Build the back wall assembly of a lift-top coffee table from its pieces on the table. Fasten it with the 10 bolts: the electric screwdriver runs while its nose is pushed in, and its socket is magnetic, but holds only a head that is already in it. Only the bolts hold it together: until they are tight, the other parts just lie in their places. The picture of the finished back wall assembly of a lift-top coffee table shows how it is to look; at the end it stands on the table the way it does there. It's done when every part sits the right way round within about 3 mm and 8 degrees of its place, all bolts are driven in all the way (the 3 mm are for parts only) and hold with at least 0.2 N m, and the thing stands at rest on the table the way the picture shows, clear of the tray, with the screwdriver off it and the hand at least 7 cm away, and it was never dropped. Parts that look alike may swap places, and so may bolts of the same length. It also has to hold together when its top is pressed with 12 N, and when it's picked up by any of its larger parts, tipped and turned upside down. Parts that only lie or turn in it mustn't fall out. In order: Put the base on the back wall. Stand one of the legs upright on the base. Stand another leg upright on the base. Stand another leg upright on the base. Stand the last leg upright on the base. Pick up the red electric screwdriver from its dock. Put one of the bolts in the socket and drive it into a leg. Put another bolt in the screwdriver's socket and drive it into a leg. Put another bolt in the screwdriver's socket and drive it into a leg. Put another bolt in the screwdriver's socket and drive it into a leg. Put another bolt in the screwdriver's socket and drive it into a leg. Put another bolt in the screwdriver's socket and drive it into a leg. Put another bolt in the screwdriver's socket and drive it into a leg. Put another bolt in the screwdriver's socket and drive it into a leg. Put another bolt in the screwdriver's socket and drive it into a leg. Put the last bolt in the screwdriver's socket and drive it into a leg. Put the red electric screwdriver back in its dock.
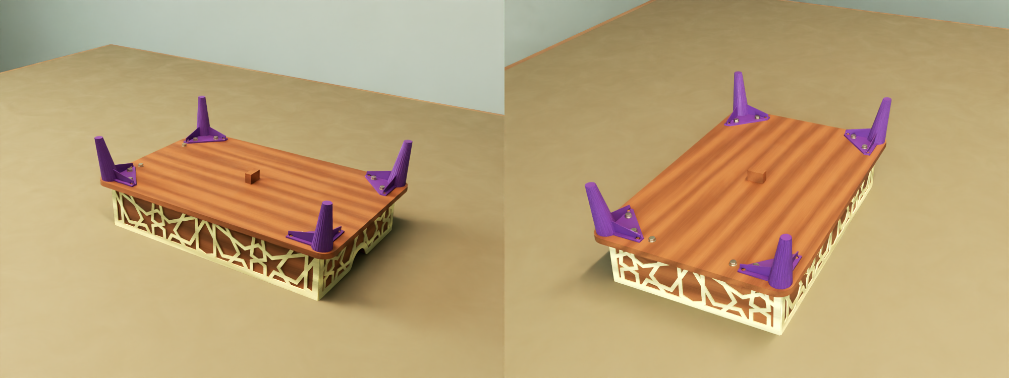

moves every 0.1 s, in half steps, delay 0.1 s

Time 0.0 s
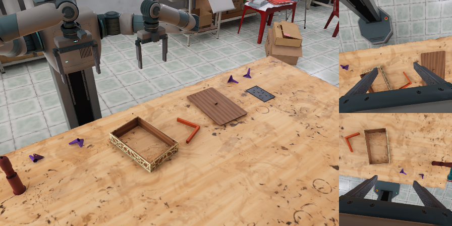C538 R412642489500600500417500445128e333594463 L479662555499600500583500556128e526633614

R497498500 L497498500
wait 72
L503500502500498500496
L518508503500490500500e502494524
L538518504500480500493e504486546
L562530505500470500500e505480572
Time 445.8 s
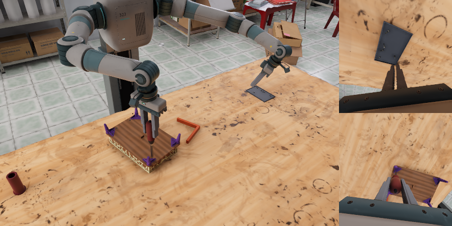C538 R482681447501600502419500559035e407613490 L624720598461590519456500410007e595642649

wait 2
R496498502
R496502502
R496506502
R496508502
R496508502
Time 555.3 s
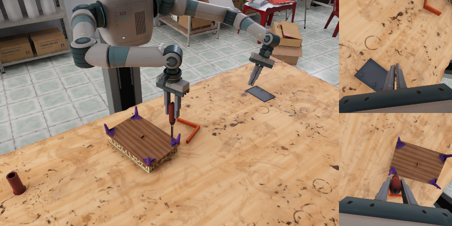C538 R503680476500600500419500559035e419616492 L619714590471594480405473513006e595642677

L594496568529468472500
L583510562526470472500
L570526554524472473500e503494492
L547542537520476475500
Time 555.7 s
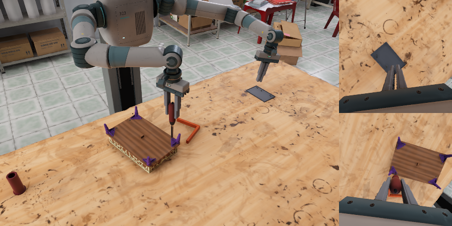C538 R503680476500600500419500559035e419616492 L634714600487599491401486494006e595639677

L528544522514480478500
L511532511
hold
hold
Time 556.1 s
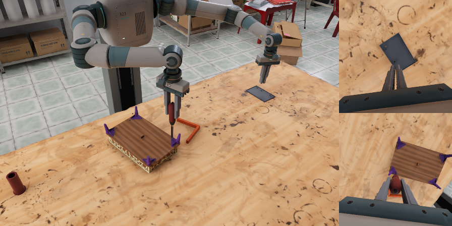C538 R503680476500600501419500559035e419616492 L640720604498600499402498482006e596640677

hold
hold
hold
hold
hold
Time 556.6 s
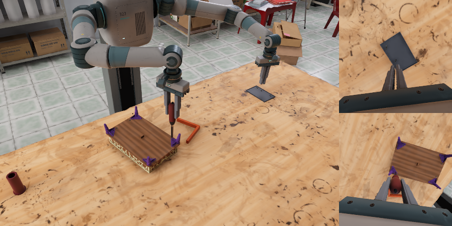C538 R503680476500600500419500559035e419616492 L641721605500600500402500481006e596640677

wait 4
R498498503
R499502502
R500506503
R500508503
R498508503
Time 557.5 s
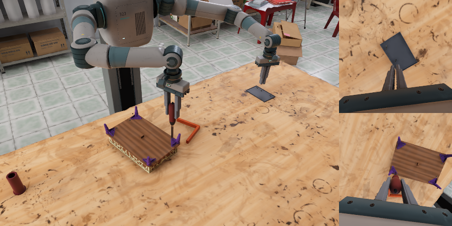C538 R503681476500600500419500559035e419617492 L641721605500600500402500481006e596640677

R498506503
R496504502
R496504502
R496504502
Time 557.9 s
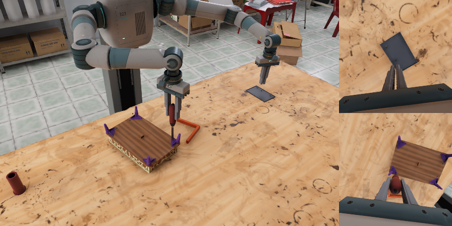C538 R503682476500600500419500559035e419617492 L641721605500600500402500481006e596640677

R496504502
R496504502
R496504502
R498506503
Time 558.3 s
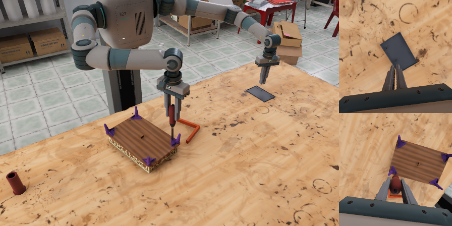C538 R503684476500600500419500559035e419618492 L641721605500600500402500481006e596640677

hold
R499504502
R497496500
hold
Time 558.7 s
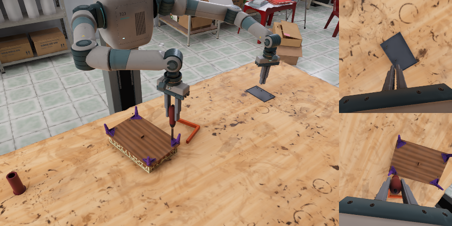C538 R503684476500600500419500559035e419618492 L641721605500600500402500481006e596640677

hold
hold
hold
hold
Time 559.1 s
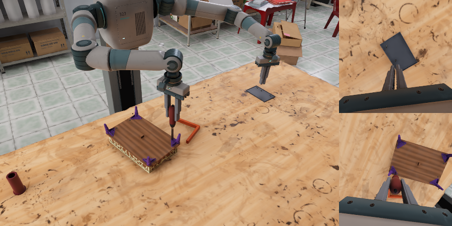C538 R503684476500600501419500559035e419618492 L641721605500600500402499481006e596640677

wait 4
R497498500
R497500500
hold
R497502500
R496504499
hold
hold
R497506500
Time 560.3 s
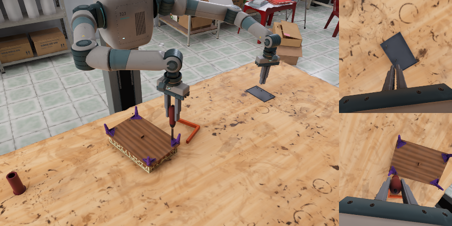C538 R503684476500600501419500559035e419619492 L641721605500600500402500481006e596640677

hold
R496506502
hold
R496506502
hold
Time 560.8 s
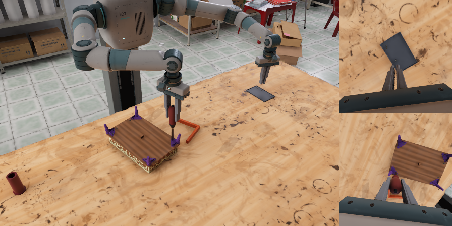C538 R503685476500600500419500559035e419619492 L641721605500600500402500481006e596640677

hold
hold
hold
hold
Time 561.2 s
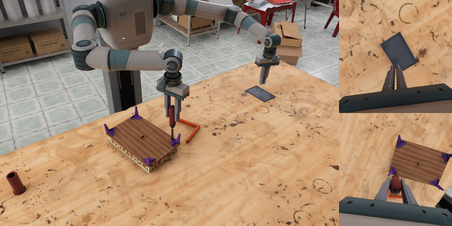C538 R503685476500600500419500559035e419619492 L641721605500600500402500481006e596640677

hold
hold
hold
R497506500
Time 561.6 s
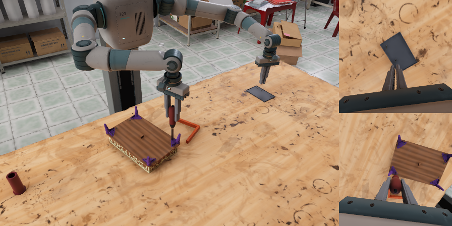C538 R503685476500600500419500559035e419619492 L641721605500600500402500481006e596640677

hold
hold
hold
hold
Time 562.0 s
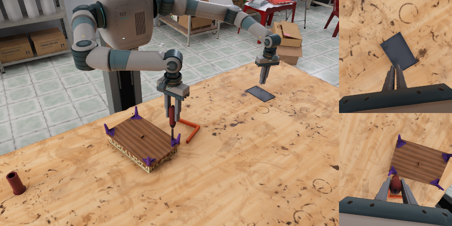C538 R503685476500600501419500559035e419619492 L641721605500600500402500481006e596640677

hold
hold
hold
hold
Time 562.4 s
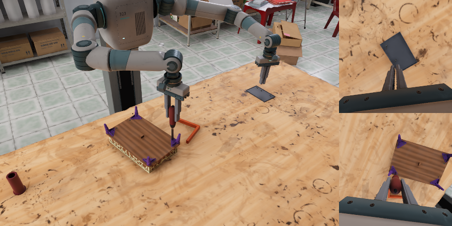C538 R503685476500600501419500559035e419619492 L641721605500600500402500481006e596640677

R494506501500500500500
hold
R496508499
hold
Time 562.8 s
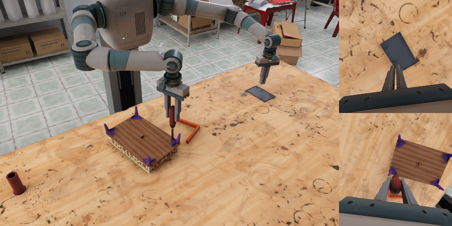C538 R503685476501600501419500559035e419619492 L641721605500600500402500481006e596640677

R497506500
hold
R496506502
hold
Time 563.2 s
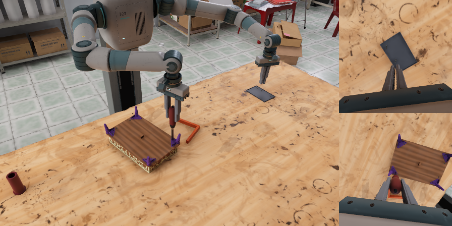C538 R503685476501600501420500559035e419619492 L641721605500600500402500481006e596640677

L497502498500500500503
L496512495500498500500
R497508500 L496522492
L496530489500496500500
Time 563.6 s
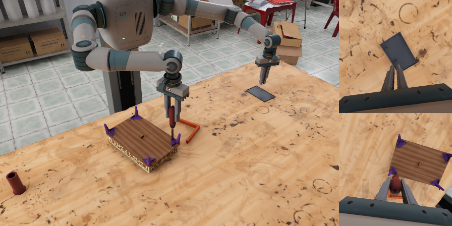C538 R503685476501600501419500559035e419619492 L641721605499600500402499481009e596640676

L495532486500496500503
L495532484500494500500
L495528486
L497518490
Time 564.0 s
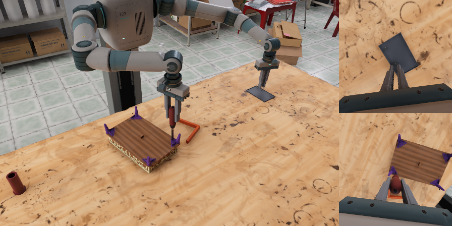C538 R503686476500600501419500559035e419619492 L640727603499600500402499479012e595643674

hold
R494506501
hold
R494508501
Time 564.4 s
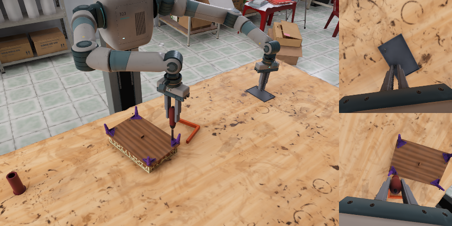C538 R503686476500600501419500559035e419619492 L640729601499600500403499477012e595644672

hold
R497506500
R497506500 L497500500
L499502502
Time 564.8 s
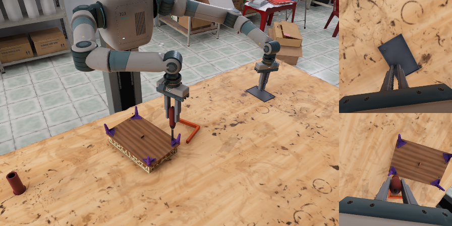C538 R503686476501600501419500559035e419620492 L640729601499600500403499477012e595644672

R497508500 L499506502
L499506502
L497504500
hold
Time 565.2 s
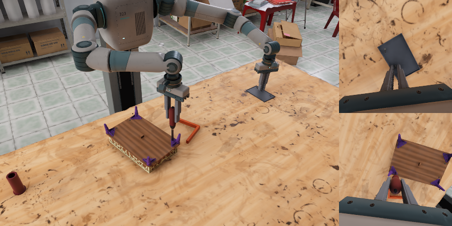C538 R503686476500600501419500559035e419620492 L640730602499600500403499477012e595645672

hold
hold
hold
hold
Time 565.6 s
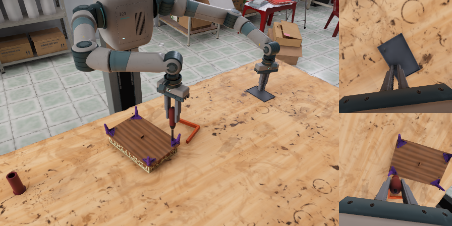C538 R503686476500600501419500559035e419620492 L640731602499600500403499477012e595645672

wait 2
L493498499
L487498497
L482498497
L481496498
L480496497
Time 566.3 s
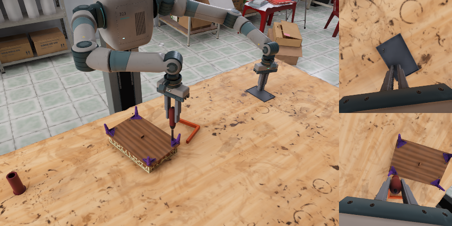C538 R503686476500600501419500559035e419620492 L639731601499600500403499477012e595645673

R496508502 L481496495
L481498495
L480498497500500500503
L480496497
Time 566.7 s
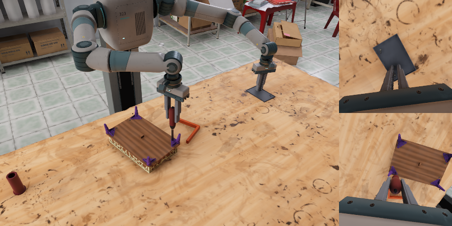C538 R503686476500600501419500559035e419620492 L636731601499600500403499477013e595645673

L481494498500500500496
L487486497
L492478501
L498468506
